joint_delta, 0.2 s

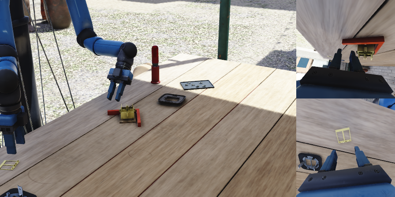R joints 39 33 67 0 -100 -63, 509 -559 79, 0 -1 -100, -41 91 -1, 56. L joints -16 14 84 41 -78 -66, 533 -61 69, 12 -70 -71, 99 17 0, 27. Torso joints 662. Base. Camera 1517 -1319 740, -50 77 -39, 84 54 -2

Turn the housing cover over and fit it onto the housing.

R506494482500524495501 L500500500499500500500 B500500500
